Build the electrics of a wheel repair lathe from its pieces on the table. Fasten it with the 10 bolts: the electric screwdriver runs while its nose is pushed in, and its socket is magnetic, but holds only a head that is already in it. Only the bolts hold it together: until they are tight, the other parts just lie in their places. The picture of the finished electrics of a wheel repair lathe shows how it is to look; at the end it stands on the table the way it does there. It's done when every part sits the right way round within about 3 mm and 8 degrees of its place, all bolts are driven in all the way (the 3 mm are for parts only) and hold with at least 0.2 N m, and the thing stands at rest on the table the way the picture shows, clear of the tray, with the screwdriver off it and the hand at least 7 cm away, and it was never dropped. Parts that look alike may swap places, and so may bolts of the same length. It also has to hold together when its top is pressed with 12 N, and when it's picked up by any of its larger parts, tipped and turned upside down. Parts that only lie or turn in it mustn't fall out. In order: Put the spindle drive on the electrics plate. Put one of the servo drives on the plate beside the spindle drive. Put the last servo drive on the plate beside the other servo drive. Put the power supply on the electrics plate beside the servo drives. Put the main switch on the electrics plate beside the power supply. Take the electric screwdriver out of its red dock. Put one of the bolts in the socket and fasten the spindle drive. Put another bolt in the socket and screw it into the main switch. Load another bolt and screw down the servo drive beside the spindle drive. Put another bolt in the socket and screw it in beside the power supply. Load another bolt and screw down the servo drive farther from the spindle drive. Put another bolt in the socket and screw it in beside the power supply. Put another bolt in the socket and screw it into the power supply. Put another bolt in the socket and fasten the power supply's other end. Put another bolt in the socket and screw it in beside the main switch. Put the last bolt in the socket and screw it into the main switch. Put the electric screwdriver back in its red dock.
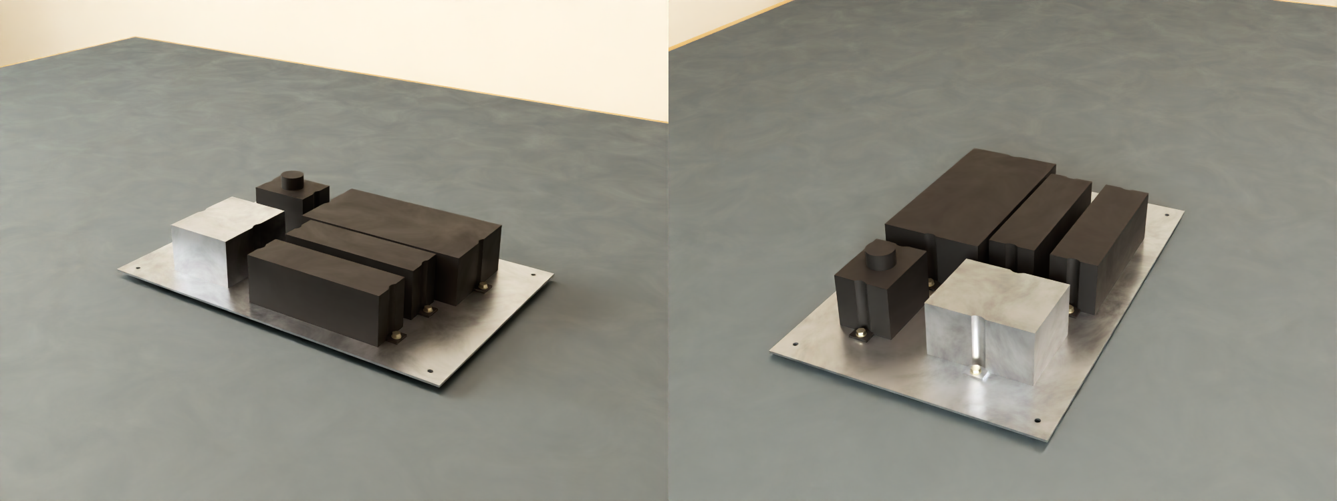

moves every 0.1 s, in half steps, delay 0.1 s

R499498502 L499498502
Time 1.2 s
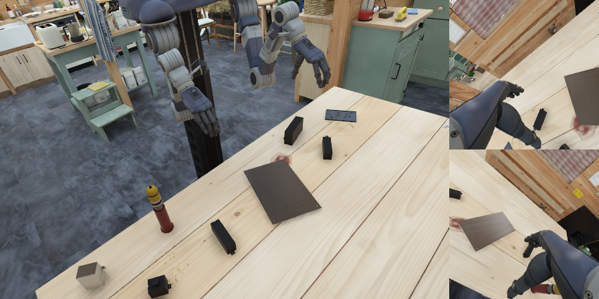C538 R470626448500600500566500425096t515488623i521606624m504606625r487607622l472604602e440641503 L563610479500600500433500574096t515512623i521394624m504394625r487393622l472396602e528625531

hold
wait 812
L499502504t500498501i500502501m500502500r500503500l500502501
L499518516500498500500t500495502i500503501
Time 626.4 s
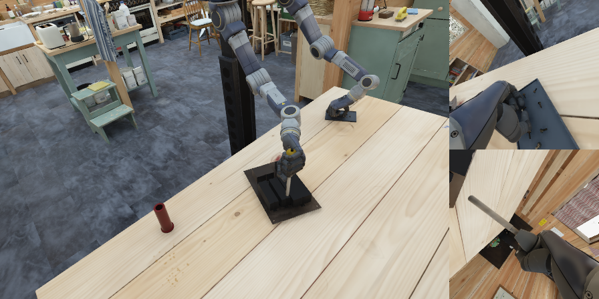C538 R523642396425511435566515426000t536565601i520535571m506534570r491530566l479529564e523627522 L623700547500600499595500470003t517466606i518440607m507457574r490460566l479461560e610624596

Rt498505498l499510484
hold
Li500499501
Lt501500500
Ri502507483m499509488l501510485
Lt500498500i500502501
Lt500496500i500504501
L499500504
Lt500497500i501504500
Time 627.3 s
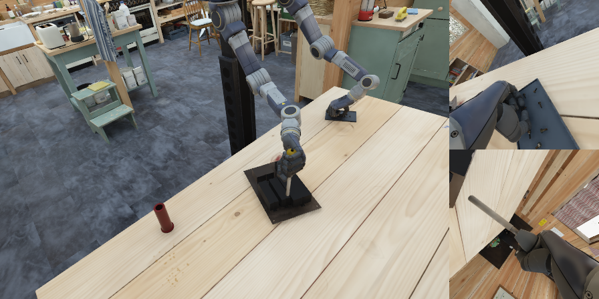C538 R524642396425511435566515426000t536565602i520535571m505534570r491530566l478529563e523627522 L622700547499600499595500470000t518463606i518442608m507457574r490460566l479461560e610624596

Li501505500
Rt498506496l502510485
Rm500509488 Lt500502500i500501500
Lt500498498i500502499m500500499r500500499l500500499
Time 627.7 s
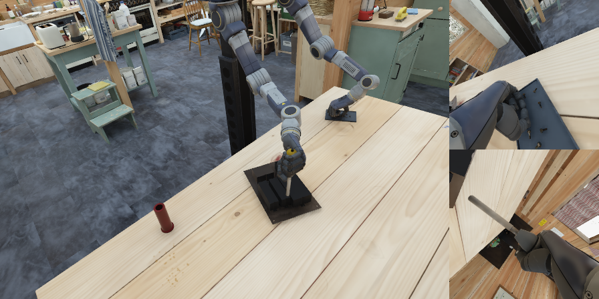C538 R524642395425511435566515426000t536565602i520535571m505534570r491530566l478529563e523627522 L623700547500600499595500470000t518462606i519447607m507457574r490460566l479461560e610625596

Lt500497498i500503499m500500497r500500497l500500497
L498498503l501500497
L499498502m500500497r500500497
Rl502511484 Lm500500497r500500497l501499498
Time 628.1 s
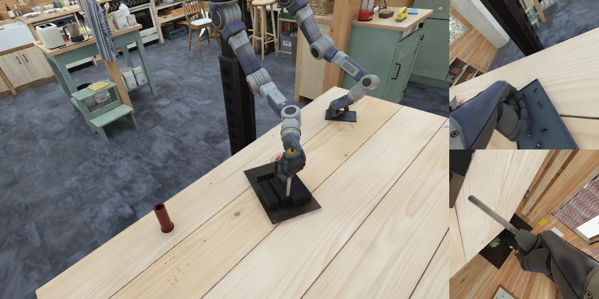C538 R524642395425511435566515426000t536565602i520535571m505534570r491530566l478529563e523627522 L622700547500600499595500470000t518461606i519448607m507457571r490460563l479461557e610625596

Lm500500497l500500498
Lm500500497r500500497l500500498
Lm500500497r500499498l500500498
Lt501494498i501505497m500499498l500499499
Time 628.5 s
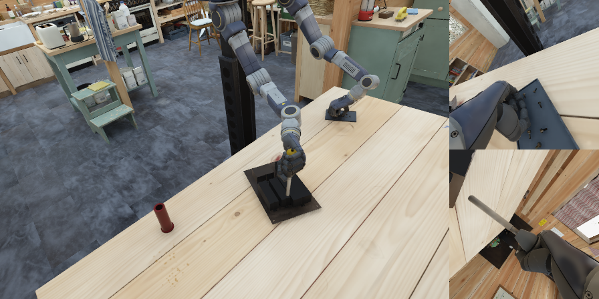C538 R524642395425511435566515426000t536565602i520535571m505534570r491530566l478529563e523627522 L623700547500600499595500470000t518461606i519448607m507457568r490460560l479460554e610625596

Ri501507483 Lt501488494i502511493
Lt503483489i504516488m500499499r500499498l500499499
Lm500500498l500499498
Rr498513491 L499500504t502482489m500500498r500499498
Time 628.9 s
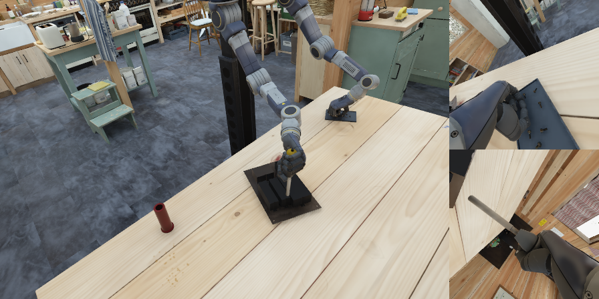C538 R524642395425511435566515426000t536565602i520535571m505534570r491530566l479529564e523627522 L623700547500600499595500470000t518461606i519448608m507455566r490458558l479459553e610625596

Lm500500498r499499498
hold
Ll500500499
Rl500510484 Li504517487
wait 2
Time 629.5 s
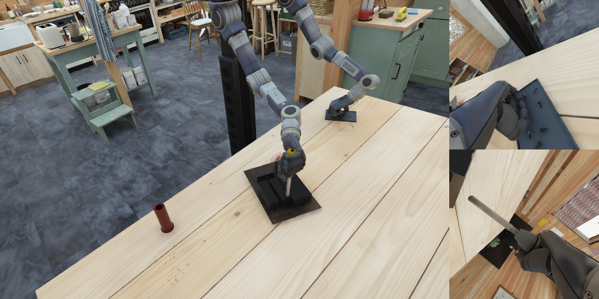C538 R524642395425511435566515426000t536565602i520535571m505534570r491530566l479529564e523627522 L623700547500600499595500470000t518460606i519448608m507455563r489457556l478459551e610625596

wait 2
Lm500499499
Rm501509488
hold
L498500506503500499500
Rr499513491 L498494506
Rl500510484 L499486504500500500500t503483489
L499476504e493506503
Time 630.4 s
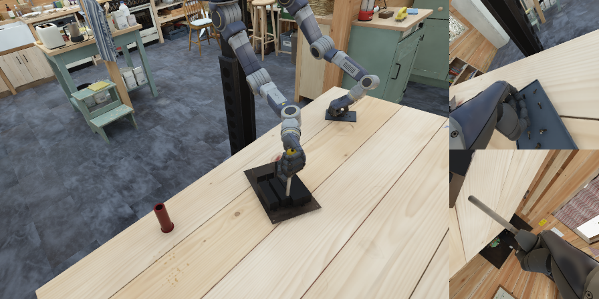C538 R524643395425511435566515426000t536565602i520535571m506534570r491530566l479529564e523627522 L623699547500600501595500470000t518460606i519448608m507454562r489457556l478459551e610625596

Rm500509488 L499470504
L498476503
L499488502
hold
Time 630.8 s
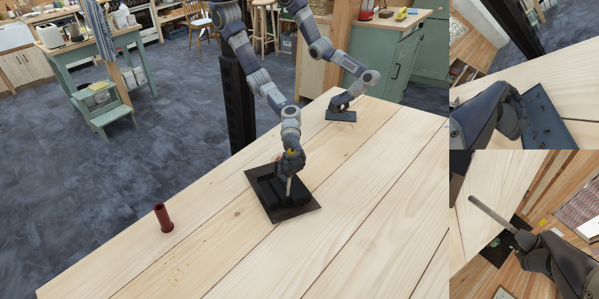C538 R524642396425511435566515426000t536565602i520535571m506534570r491530566l479529564e523627522 L623694547500600500595500470000t518460606i519448608m507454562r489457556l478459551e608626598

Ri502507483
Rm499509488
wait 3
Li504517486
Rl499510485
R501496506501498498500 L499496502
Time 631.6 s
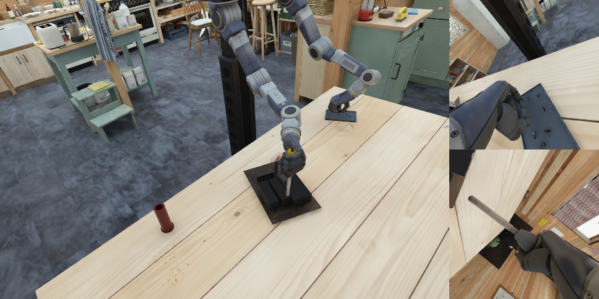C538 R524642395425511435566515426000t536565602i520535571m505534570r491530566l479529564e523627522 L623694547500600500595500470000t518460606i519448608m507454562r489457556l478459551e608626598

R517494518505490496500 L499480502t502483489
R537494534508480491500t497506497m500509488 L497462501498500499500
R551492546509474489500l501510485e516514549 L492460490491496499500
R556490553508472488500 L487466480483494501500
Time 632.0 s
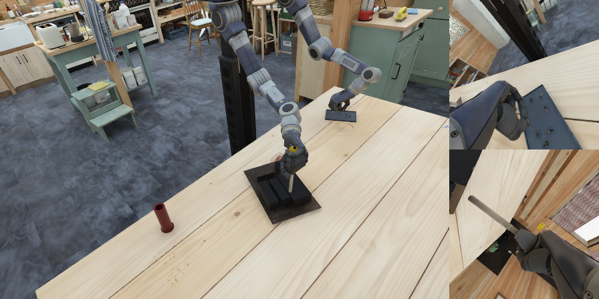C538 R530642400433516428574515434000t536565602i520535571m505534570r491530566l477529563e525629530 L622689546500600499596499471000t518460606i519448608m507454562r489457556l478459551e608627600

R558488554508470488500 L485478476476490501500
R558488554510468488500 L485484476469488499500
R559490553512466486500 L481488474467488500500
R559492553510466488500 L481490471467488500500
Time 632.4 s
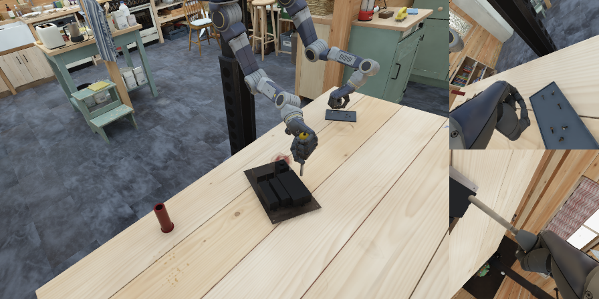C538 R543641411453526416588512454000t536565602i520535571m505534570r491530566l478529563e518635537 L619684540501598479598494479000t518460606i519448608m507454562r489457556l478459551e602632605

R560494551512466489500l502510485 L482490469468488498500
R561494552513466487500 L480490468468488498500
R560494554512466486500m501509487 L480490468467488500500
R561494557510466488500 L479488467467488500500
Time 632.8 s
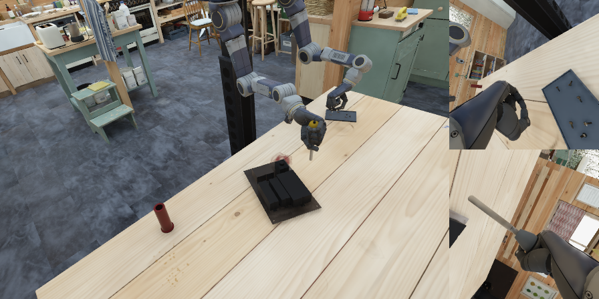C538 R558640422479536409598506479000t536565602i520535571m505534570r491530566l478529563e510637540 L615682532505590457599490490000t518460606i519448608m507454562r489457556l478459551e595636610

R561492557512466489500 L480488465467488500500
R560492554512468489500 L480488465467488500500
R558494550513468487500m500509488 L481488466467488500500
R556494549513466487500l502511484 L480490468467488500500
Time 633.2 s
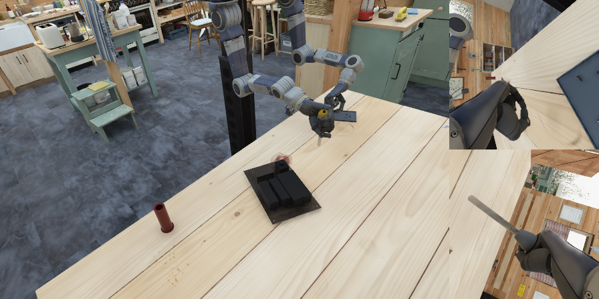C538 R571639432502543410600499501000t536565602i520535571m506534570r491530566l478529563e508638540 L612679524509579439599489500000t518460606i519448608m507454562r489457556l478459551e590638614

R558490550510466488500 L479492467468488498500
R558488550510466488500r498513491 L479492467468488498500
R558490550512466489500 L483492472469488499500
R559490548512466489500e517492485 L486492477477490499500
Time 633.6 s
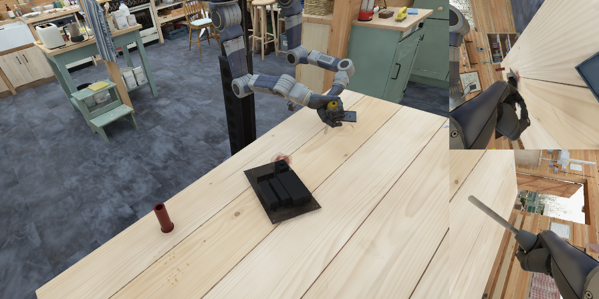C538 R586637444531548418595487529000t536565602i520535571m506534570r491530566l478529563e508637538 L607677515517559421599490514000t518460606i519448608m507454562r489457556l478459551e582640619

R562492548513466487500m499509488 L488494482481494500500
R562492548512466486500 L492496487486496500500
R560496547510468488500 L494496491491496499500
R560494547510468488500 L493496496494498498500
